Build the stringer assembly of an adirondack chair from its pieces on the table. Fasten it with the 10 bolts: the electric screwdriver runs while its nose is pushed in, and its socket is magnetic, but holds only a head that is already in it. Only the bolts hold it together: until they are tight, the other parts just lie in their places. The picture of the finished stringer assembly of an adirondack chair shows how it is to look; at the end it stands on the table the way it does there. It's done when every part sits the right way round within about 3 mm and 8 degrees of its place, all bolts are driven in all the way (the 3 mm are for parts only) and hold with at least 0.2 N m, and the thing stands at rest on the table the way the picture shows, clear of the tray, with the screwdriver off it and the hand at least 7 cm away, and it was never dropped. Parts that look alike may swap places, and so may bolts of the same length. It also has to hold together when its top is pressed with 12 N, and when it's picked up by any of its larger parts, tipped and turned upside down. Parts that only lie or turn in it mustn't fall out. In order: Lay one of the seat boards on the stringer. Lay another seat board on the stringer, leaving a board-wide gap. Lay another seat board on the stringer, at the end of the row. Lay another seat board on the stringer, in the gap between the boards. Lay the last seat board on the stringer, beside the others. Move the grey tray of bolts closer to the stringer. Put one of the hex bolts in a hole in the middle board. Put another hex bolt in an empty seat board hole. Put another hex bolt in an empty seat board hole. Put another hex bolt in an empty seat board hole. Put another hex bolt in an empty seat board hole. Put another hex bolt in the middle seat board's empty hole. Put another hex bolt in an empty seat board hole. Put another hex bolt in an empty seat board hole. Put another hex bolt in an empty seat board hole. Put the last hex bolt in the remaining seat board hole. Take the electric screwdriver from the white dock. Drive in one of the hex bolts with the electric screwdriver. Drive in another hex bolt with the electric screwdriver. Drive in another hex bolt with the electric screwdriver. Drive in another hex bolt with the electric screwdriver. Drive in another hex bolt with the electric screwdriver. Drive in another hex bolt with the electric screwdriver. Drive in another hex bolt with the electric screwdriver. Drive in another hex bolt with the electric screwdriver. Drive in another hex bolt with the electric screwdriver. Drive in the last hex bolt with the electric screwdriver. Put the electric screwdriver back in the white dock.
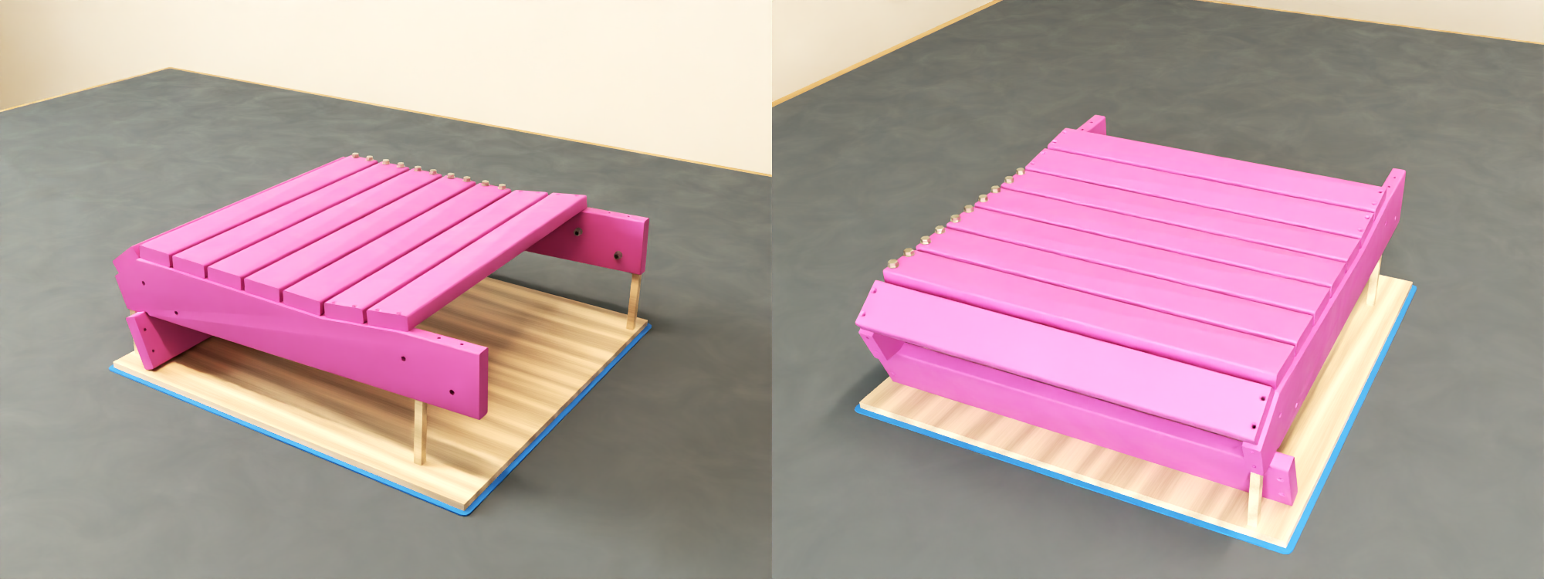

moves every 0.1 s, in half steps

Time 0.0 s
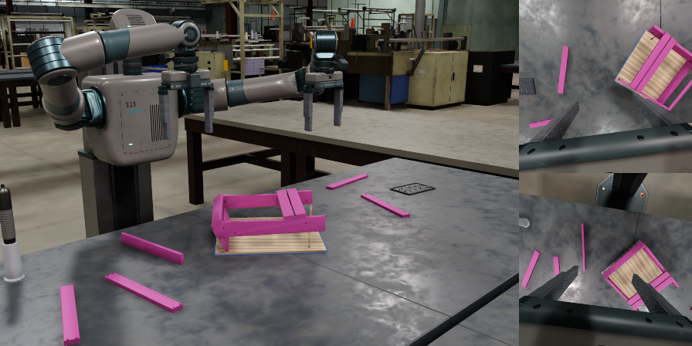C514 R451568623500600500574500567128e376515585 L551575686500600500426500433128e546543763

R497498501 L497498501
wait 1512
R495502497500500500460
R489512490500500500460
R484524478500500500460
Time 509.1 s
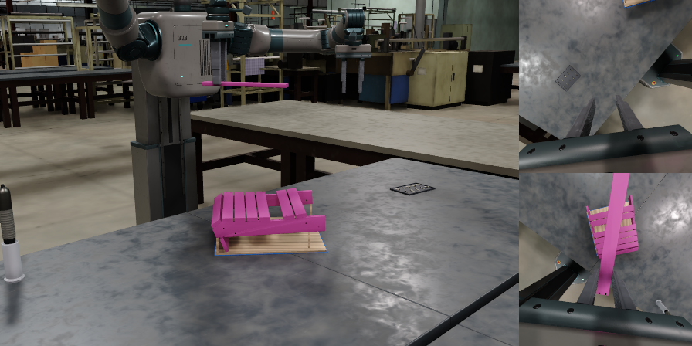C514 R472537656499600501466501406029e394442635 L587556771500600500400500505048e573509852

R565564504501552498500
R563566505501552498500
R560566506501550498500e582528497
R555568507500550500500e577542490
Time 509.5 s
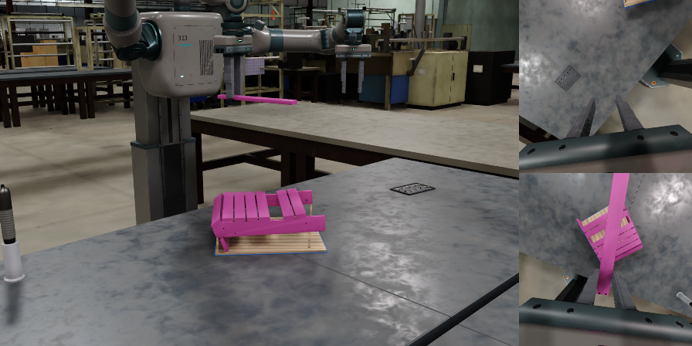C514 R483547656499600502441501419029e407446634 L587556771500600500400500505048e573509852

R553568507500550500500
R549572505500552500500
R549576505501552498500e572550494
R548582502499552497500e568566485
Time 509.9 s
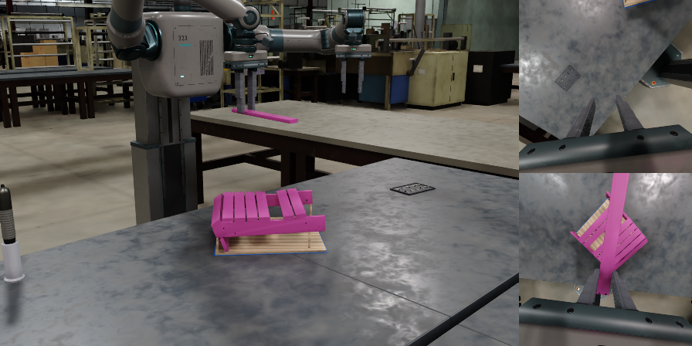C514 R491558657499600503421501438029e418452633 L587556771500600500400500505048e573509852

R550590503498550499500
R552598504500550500500
R550604503500550500500e571590489
R548610502500548500500
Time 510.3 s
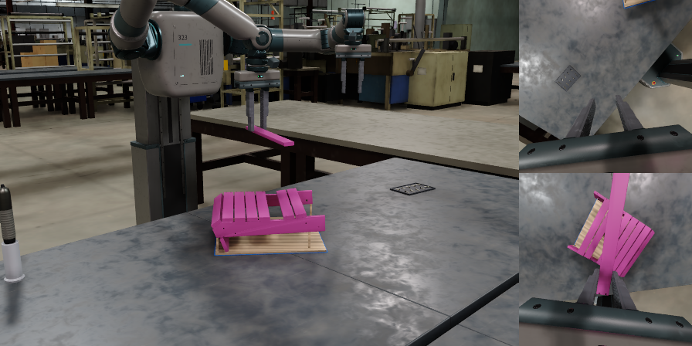C514 R499573658499600503408500461029e429463632 L587556771500600500400500505048e573508853

R540616500501546498500
R534624499501542498500e554606491
R525630499498536499500e547616490
R522632500498530499500
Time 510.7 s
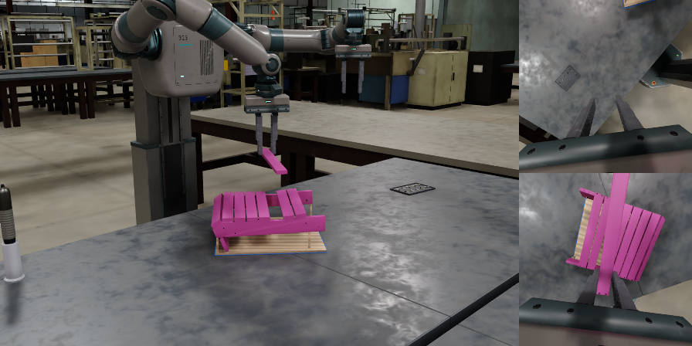C514 R506592658499600504401500484029e438479630 L587556771500600500400500505048e573508852

R518626500498522499500e538612497
R513614500498516499500e524612497
R509596500
R504578500499506497500
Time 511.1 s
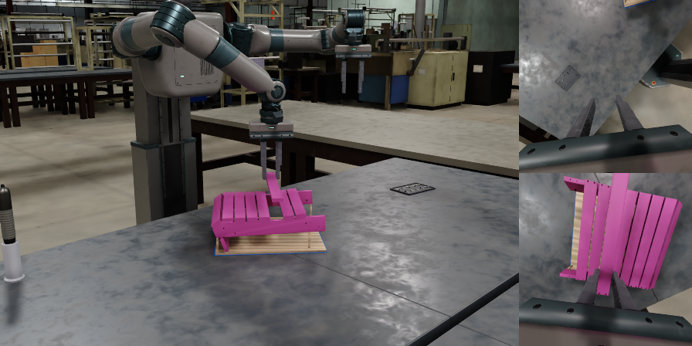C514 R508610658499600504400500494029e442495629 L587556771500600500400500505048e573509853

R500556500
R497540501
R496524503
hold
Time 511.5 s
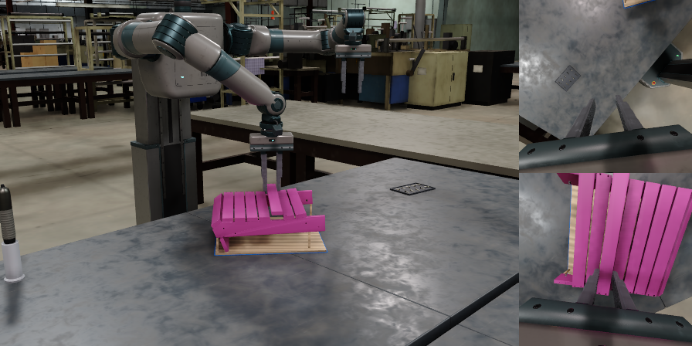C514 R509618658500600504400501495029e443502629 L587555771500600500400500505048e573509852

hold
R498498499499500502500
hold
hold
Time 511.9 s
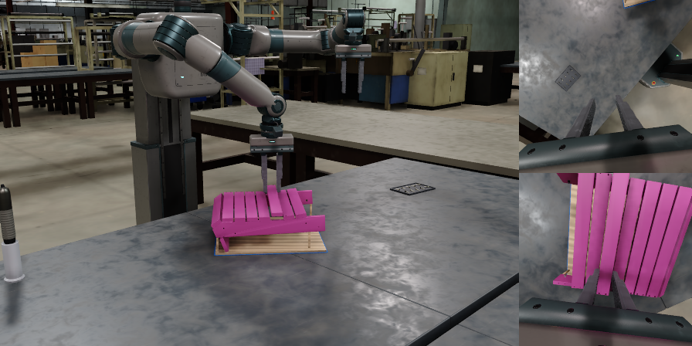C514 R509619658500600504400500495029e444502630 L587556771500600500400500505048e573509852

R496498500
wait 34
R497498501
R497500501
R496504503
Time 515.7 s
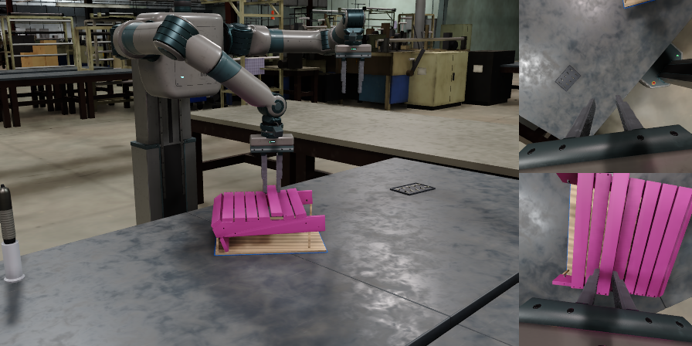C514 R509619658500600504400500495029e444502630 L587556771500600500400500505048e573509852

R496508503
R496510503
R496508503
R496506503
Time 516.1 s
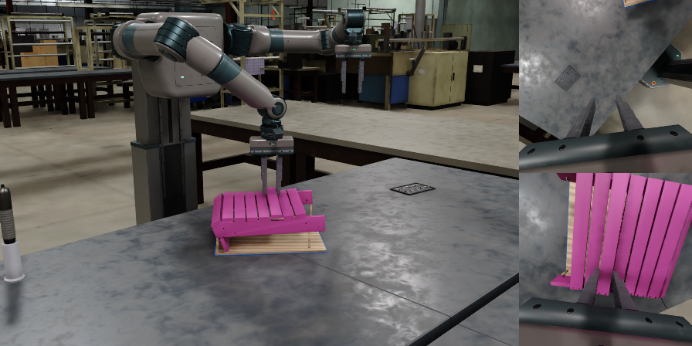C514 R509621658500600504400500495029e444503630 L587556771500600500400500505048e573509852

hold
R497502501
R497502501
R496504500
